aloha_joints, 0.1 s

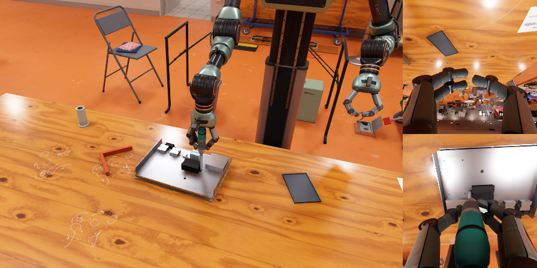R joints 41 -3 41 -3 -80 95, 614 -205 135, 1 -1 -100, -5 -100 1, 18, tips 0 -18 145, 12 20 146, -12 14 145. L joints -23 27 131 14 -70 -72, 422 301 251, 57 1 -82, 0 100 1, 7, tips 0 12 129, 12 -11 131, -12 -11 131. Torso joints 882. Base. Camera 1500 81 827, -78 -26 -57, -32 95 2
[-0.407, 0.469, 2.283, 0.251, -1.227, -1.254, 0.05, 0.000, 0.012, 0.129, 0.012, -0.011, 0.131, -0.012, -0.011, 0.131, 0.707, -0.058, 0.712, -0.052, -1.401, 1.662, 0.15, 0.000, -0.018, 0.145, 0.012, 0.020, 0.146, -0.012, 0.014, 0.145, 0.882, 0.000, 0.000, 0.000]

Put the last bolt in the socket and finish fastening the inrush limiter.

[-0.408, 0.470, 2.283, 0.251, -1.227, -1.254, 0.05, 0.000, 0.012, 0.129, 0.012, -0.011, 0.131, -0.012, -0.011, 0.131, 0.704, -0.057, 0.721, -0.051, -1.406, 1.660, 0.03, 0.000, 0.005, 0.134, 0.012, -0.005, 0.135, -0.012, 0.001, 0.140, 0.882, 0.000, 0.000, 0.000]
